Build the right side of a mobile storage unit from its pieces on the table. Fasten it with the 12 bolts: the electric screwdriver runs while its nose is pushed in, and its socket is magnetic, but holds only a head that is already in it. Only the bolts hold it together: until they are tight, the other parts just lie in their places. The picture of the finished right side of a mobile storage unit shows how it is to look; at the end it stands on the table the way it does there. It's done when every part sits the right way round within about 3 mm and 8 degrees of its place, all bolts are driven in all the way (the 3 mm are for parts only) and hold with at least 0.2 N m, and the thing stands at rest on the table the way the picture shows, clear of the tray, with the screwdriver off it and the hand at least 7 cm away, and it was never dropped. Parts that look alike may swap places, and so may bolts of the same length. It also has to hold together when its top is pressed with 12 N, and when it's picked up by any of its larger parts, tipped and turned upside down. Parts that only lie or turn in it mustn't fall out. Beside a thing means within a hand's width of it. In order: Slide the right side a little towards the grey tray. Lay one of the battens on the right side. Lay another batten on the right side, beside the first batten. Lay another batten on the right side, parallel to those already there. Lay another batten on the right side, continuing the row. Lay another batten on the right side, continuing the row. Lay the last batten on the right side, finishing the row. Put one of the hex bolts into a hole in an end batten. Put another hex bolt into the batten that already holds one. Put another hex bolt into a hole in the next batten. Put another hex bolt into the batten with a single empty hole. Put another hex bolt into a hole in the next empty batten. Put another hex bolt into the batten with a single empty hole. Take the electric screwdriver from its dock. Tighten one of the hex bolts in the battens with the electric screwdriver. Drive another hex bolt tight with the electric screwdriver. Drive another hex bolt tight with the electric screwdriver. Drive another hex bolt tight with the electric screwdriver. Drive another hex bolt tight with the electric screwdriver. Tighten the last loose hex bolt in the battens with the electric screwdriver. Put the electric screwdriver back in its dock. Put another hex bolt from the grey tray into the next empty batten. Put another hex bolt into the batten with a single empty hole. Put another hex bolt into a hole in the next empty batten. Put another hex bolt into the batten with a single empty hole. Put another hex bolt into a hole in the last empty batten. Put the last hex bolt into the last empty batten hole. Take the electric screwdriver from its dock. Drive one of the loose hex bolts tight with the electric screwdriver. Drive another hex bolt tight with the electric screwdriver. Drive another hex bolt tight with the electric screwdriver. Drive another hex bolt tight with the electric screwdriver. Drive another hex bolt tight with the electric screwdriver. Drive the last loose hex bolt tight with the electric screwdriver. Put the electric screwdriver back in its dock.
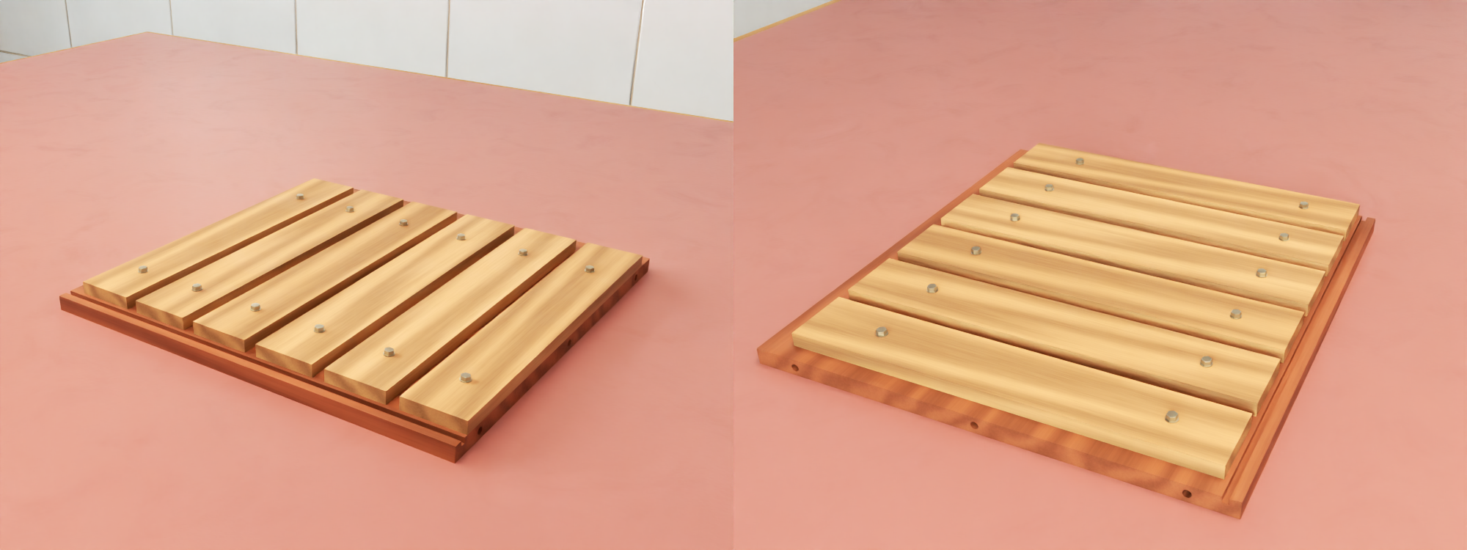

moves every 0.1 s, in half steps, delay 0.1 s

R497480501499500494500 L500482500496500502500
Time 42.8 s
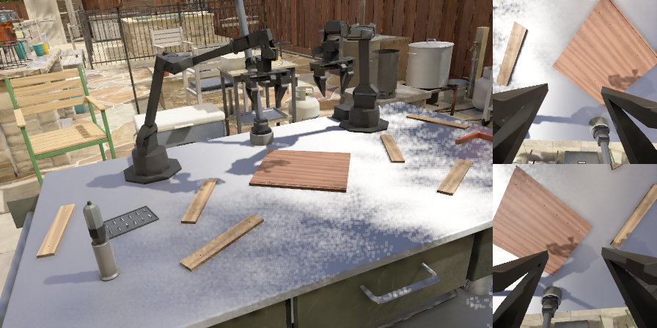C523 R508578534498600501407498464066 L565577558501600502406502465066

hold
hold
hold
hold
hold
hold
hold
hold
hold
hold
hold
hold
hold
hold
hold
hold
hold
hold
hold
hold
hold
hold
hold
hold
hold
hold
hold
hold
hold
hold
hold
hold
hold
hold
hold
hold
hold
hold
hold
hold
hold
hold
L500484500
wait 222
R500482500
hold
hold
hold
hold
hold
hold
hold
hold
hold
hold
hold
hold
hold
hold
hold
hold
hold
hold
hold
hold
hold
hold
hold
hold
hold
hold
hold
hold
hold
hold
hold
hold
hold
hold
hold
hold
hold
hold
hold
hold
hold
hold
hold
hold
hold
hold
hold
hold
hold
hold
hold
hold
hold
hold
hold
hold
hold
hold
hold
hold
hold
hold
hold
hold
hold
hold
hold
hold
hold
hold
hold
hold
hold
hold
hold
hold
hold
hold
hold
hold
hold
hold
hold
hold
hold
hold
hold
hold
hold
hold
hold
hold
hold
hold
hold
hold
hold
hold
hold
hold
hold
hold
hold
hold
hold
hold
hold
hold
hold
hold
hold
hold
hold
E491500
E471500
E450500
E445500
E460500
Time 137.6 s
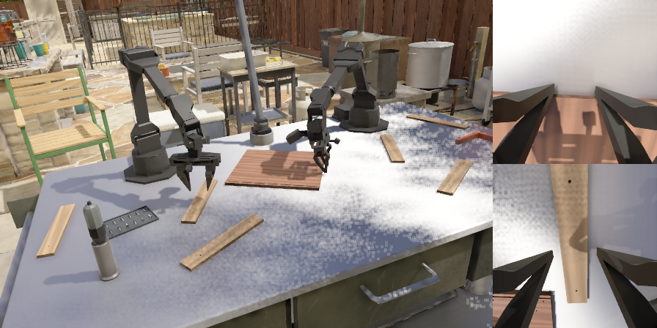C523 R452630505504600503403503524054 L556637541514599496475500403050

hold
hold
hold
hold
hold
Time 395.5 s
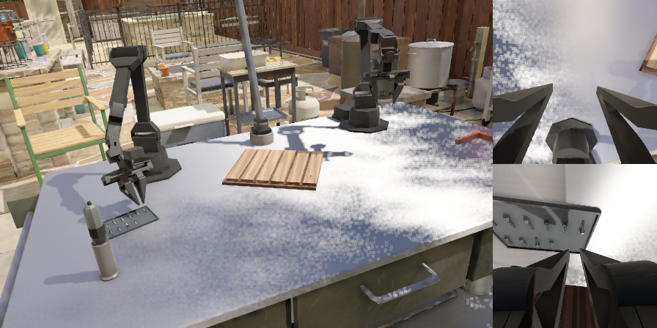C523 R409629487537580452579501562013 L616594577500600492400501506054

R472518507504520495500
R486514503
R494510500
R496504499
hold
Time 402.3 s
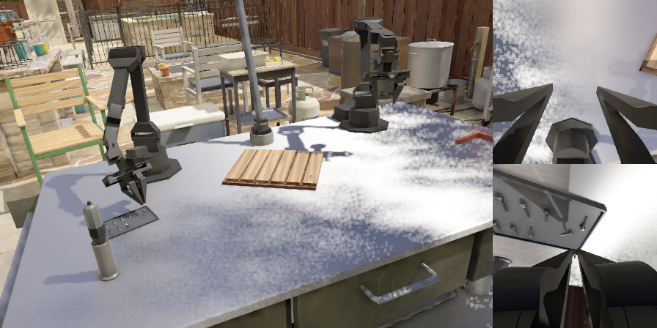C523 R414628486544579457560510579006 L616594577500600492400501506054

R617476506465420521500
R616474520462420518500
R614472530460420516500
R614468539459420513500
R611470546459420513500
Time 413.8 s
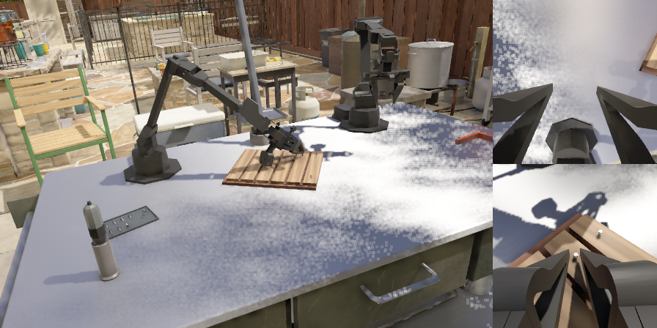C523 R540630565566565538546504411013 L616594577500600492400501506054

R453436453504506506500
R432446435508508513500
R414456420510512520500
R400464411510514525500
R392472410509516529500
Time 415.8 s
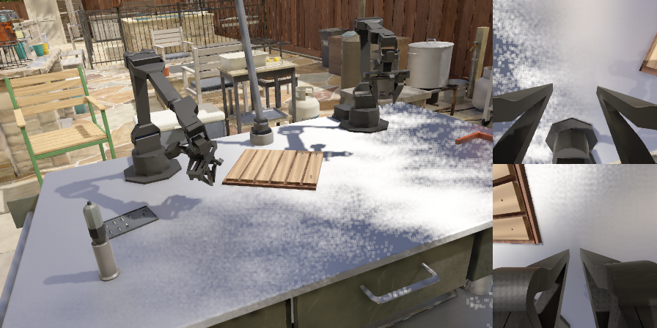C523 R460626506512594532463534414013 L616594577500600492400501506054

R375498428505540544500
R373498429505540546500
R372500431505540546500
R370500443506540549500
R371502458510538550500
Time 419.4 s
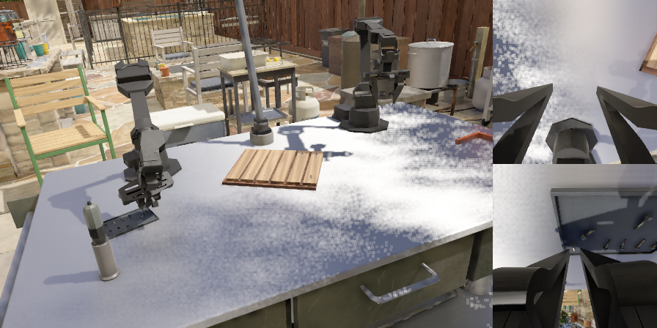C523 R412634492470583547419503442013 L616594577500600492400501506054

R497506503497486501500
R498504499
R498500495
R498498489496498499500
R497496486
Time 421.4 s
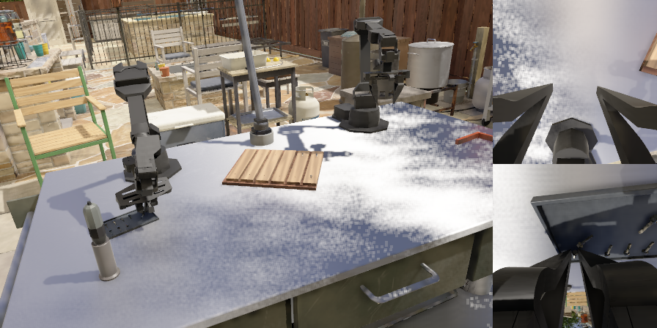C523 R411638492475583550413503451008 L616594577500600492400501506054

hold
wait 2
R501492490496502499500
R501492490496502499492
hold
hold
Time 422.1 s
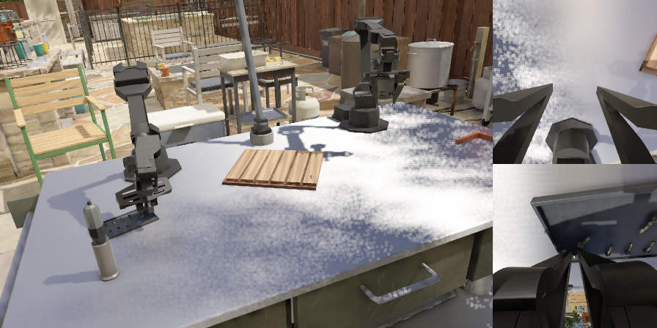C523 R411638492475583550412503452006 L616594577500600492400501506054

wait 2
R500486487
R500476487492500497500
R501466485
R501456485
R502448488
R503446486
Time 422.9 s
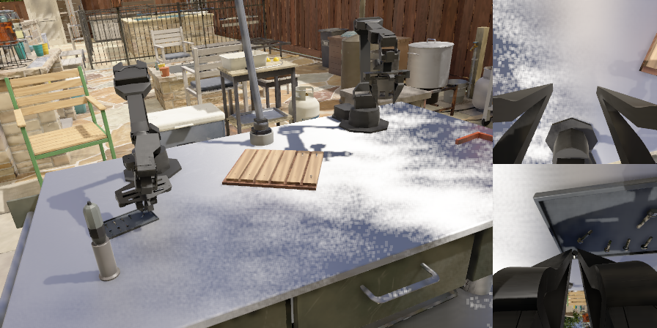C523 R411635492475583551412503452006 L616594577500600492400501506054

R503450486
R501458485
R501466485
hold
hold
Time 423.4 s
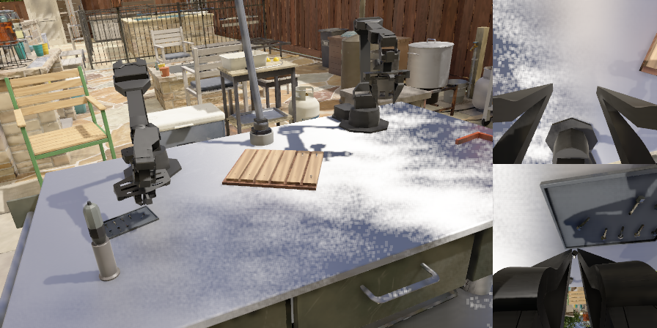C523 R411631492475583551412503452006 L616594577500600492400501506054

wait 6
R507478486491498495500
R519478483489496490500
R545476482485488478500
R577474481479480463500
R612472489473470450500
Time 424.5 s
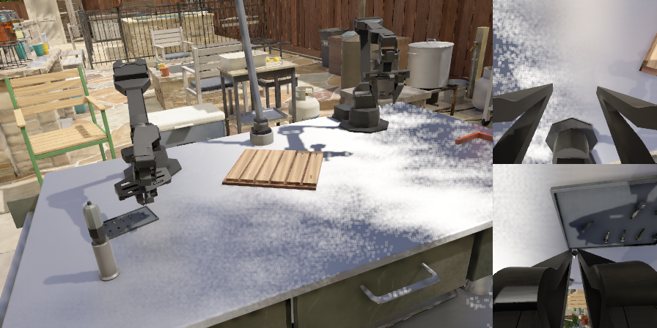C523 R414630491479585548414507450006 L616594577500600492400501506054

R637470502473464439500
R651466518472462435500
R654462526473460433500
R656462528472462435500
R655464530474462437500
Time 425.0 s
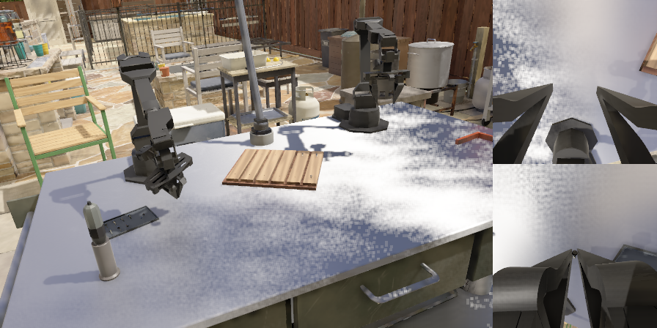C523 R437628493503594534433527431006 L616594577500600492400501506054

R654466532473464439500
R652466533474464442500
R649466536474466442500
R647466540473468444500
R646470544475470446500
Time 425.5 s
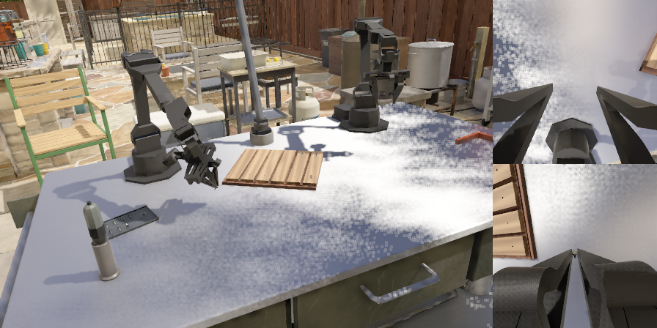C523 R469624500535590524471535411006 L616594577500600492400501506054

R644476547476472449500
R643478551475474451500
R642480553474478453500
R644482556474480455500
R643482558472482458500
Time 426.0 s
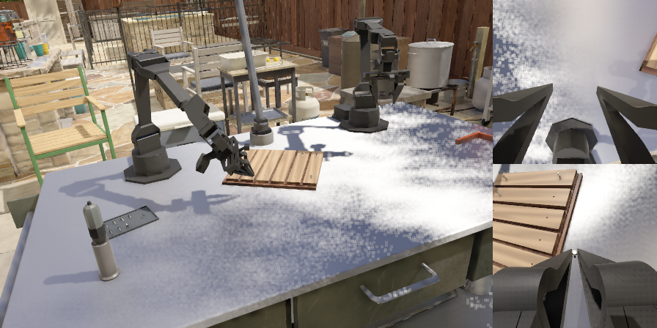C523 R497621509559578519500524403006 L616594577500600492400501506054

R639484556474484461500
R636484553472488465500
R621486541475492470500
R596496528479496476500
R565506515
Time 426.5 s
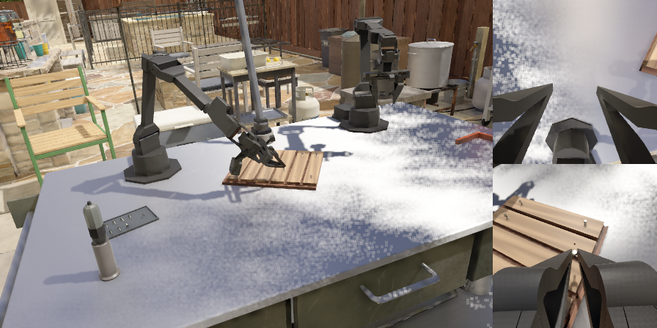C523 R521622521573567514514505401006 L616594577500600492400501506054

R537516505
R520514499498502495500
R512506496
hold
R509490499
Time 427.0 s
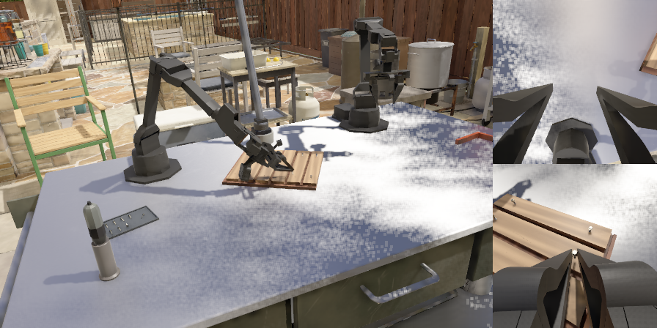C523 R526628522575565512514502401006 L616594577500600492400501506054

hold
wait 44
R510484495
R512482491498500495500
R514482490
R517482489
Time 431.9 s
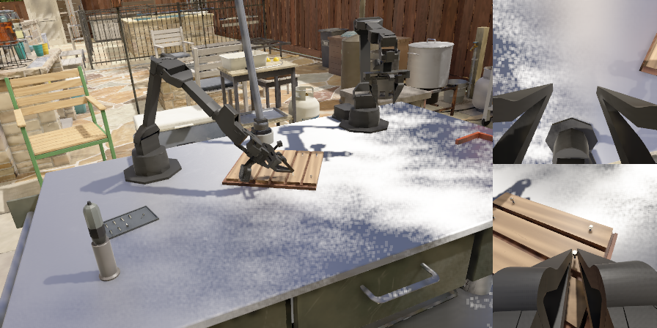C523 R526628522575565512514502401006 L616594577500600492400501506054

R517484489
R512488490
R512488491
R512484490
R514482490
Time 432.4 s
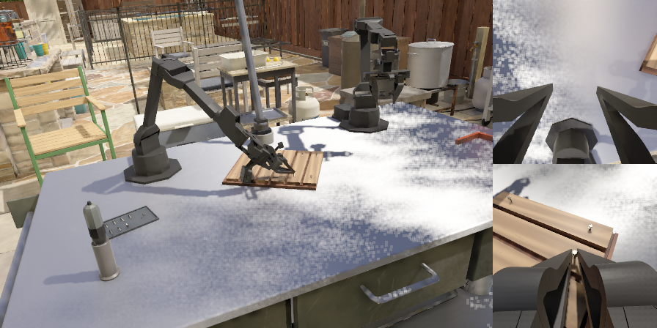C523 R527629522575565512514502401006 L616594577500600492400501506054

hold
R513484492
R512484491
R513484492
R513484492
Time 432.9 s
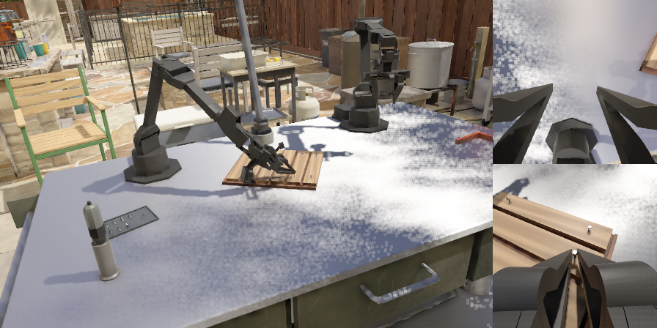C523 R527629522576564512514502401006 L616594577500600492400501506054

hold
R513480492
R513480492
hold
hold
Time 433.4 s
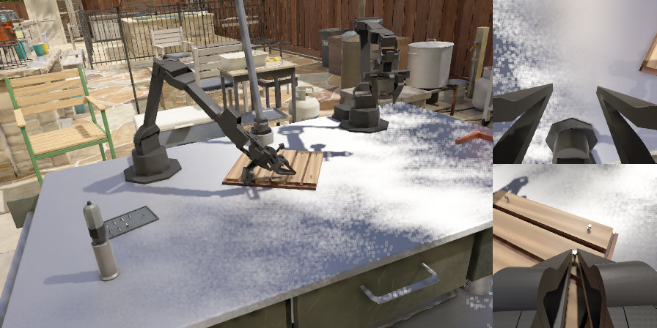C523 R528630521575565512514502401006 L616594577500600492400501506054

hold
hold
hold
hold
hold
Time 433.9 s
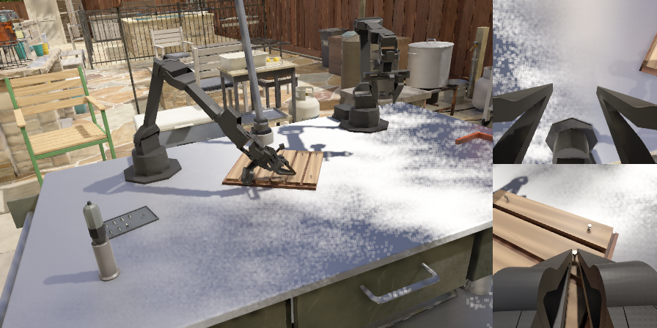C523 R528630521575565512514502401006 L616594577500600492400501506054

hold
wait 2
R513478492498500495514
R513478492498500495507
hold
hold
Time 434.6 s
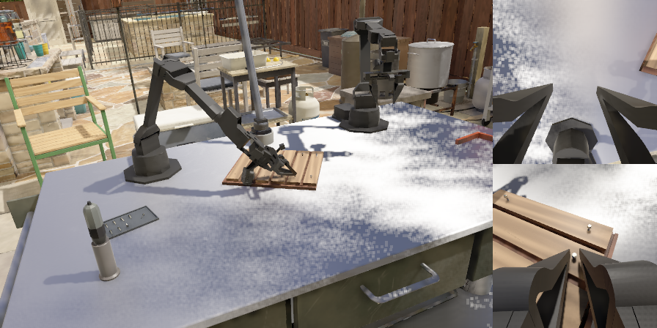C523 R528630521575565512515501401013 L616594577500600492400501506054

R511476493
R508470494
R503460492498502493500
R494446492
R479436486504510495500
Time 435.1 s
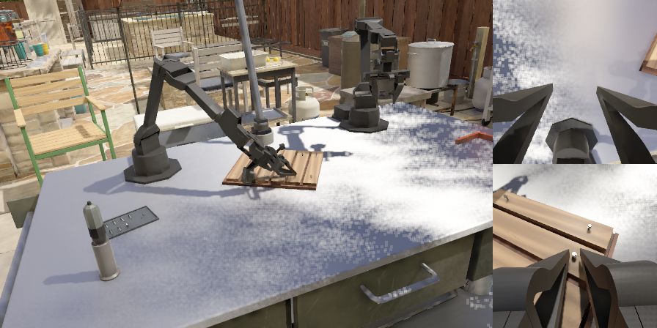C523 R528630521575565512515502401013 L616594577500600492400501506054

R461436478515522499500
R446446468529536502500
R434458459539548503500
R425464454547558506500
R420466450551564506500
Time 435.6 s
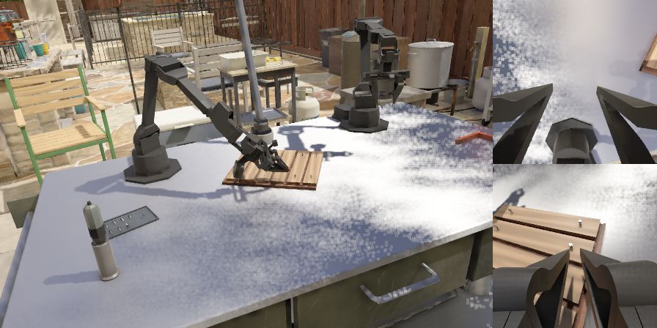C523 R520625518575566510498516401013 L616594577500600492400501506054

R416468451551568506500
R414470448550570503500
R413472447550570503500
R413474446549572500500
R411474445547572498500
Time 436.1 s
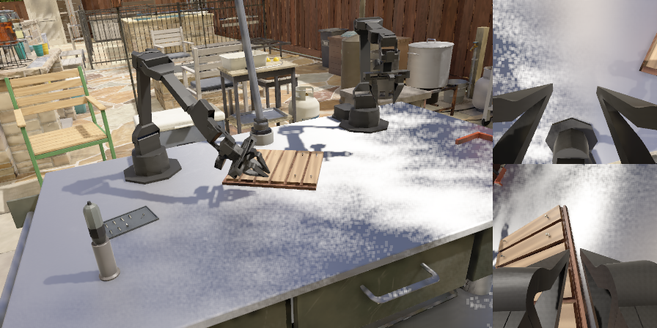C523 R504624509573569501454549426013 L616594577500600492400501506054

R409476446547574498500
R408478448546574495500
R408480448546574495500
R409482451545574493500
R409484452543574492500
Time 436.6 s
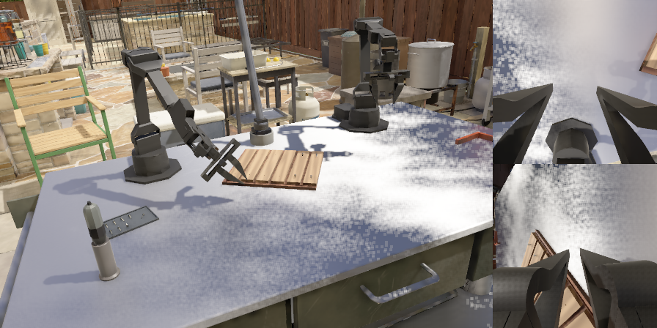C523 R486623499569571489428567480013 L616594577500600492400501506054

R406484454542576490500
R405486456540576489500
R404486455541576487500
R403488457539578486500
R400488458540578484500
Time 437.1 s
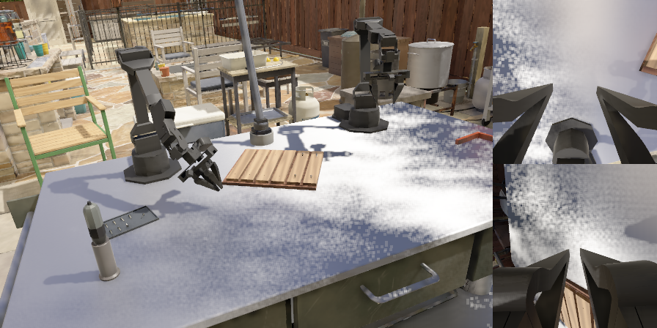C523 R468623491564573478437567540013 L616594577500600492400501506054

R400490460538578484500
R399492462536578483500
R398494464535578481500
R398496465535578481500
R396496469533578480500
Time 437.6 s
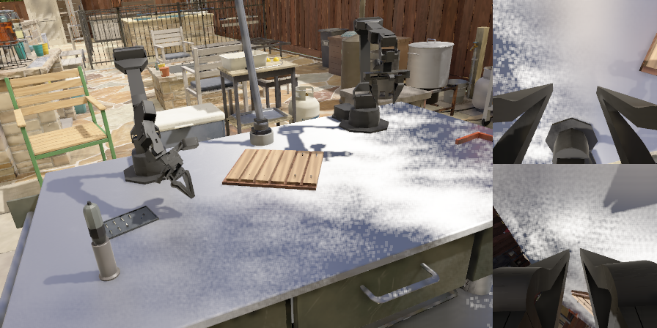C523 R448624483556576467478553582013 L616594577500600492400501506054

R399496474533578478500
R399494479531578477500
R400496481530580475500
R399500485528580474500
R400504488528580474500
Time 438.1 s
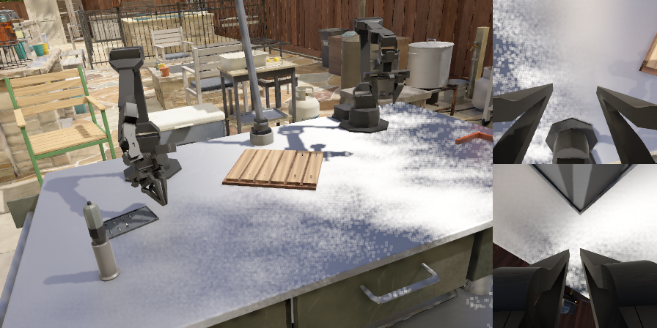C523 R430626479548578459528531591013 L616594577500600492400501506054

R402506490528580474500
R410506491526574475500
R422510493521564478500
R440516496514546484500
R463520497510530491500
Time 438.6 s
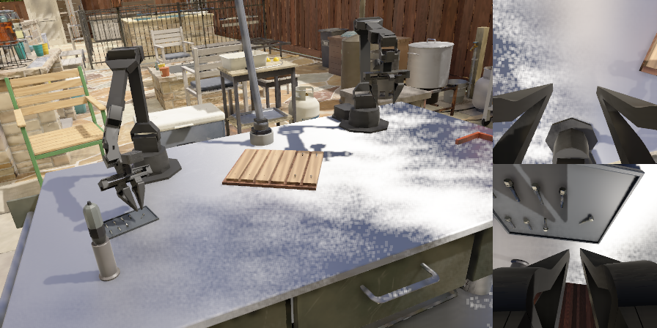C523 R410628477537580452578502562013 L616594577500600492400501506054

R479518499
R492512499
R496508499
hold
R496500499498502499500
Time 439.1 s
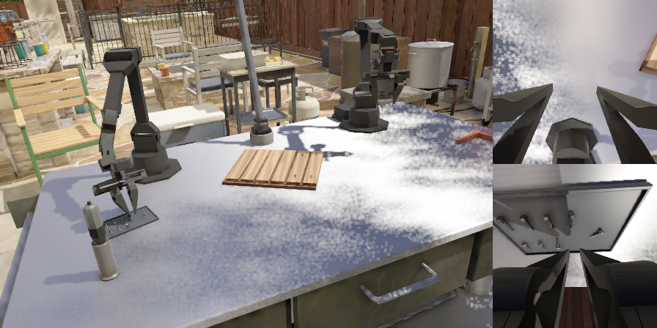C523 R406632477534580451585496552013 L616594577500600492400501506054

hold
hold
hold
hold
hold
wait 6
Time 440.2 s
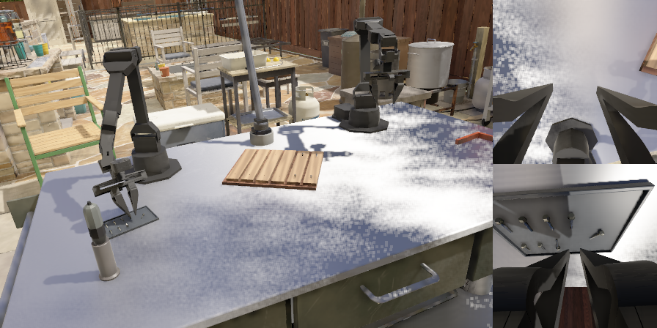C523 R406632477534580451585496552013 L616594577500600492400501506054

hold
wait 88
R498494495497496503500
R499492496495492507500
R500486494489478517500
R501480492484462528500
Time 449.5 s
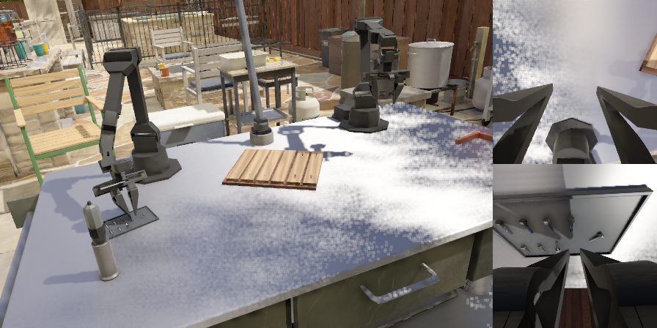C523 R405632477534581451585496553013 L616594577500600492400501506054

R504472489477446541500
R504466484472434547500
R504464484469428551500
R503466486470424553500
R501468490472426554500
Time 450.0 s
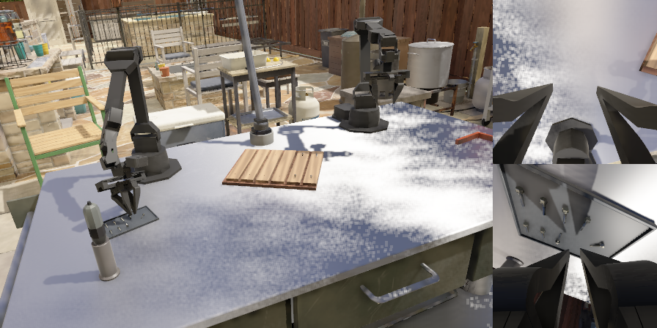C523 R406631478530584455554524580013 L616594577500600492400501506054

R501470490472424554500
R503470491473424552500
R503470491475424553500
R503470491475424551500
R503470491475424551500
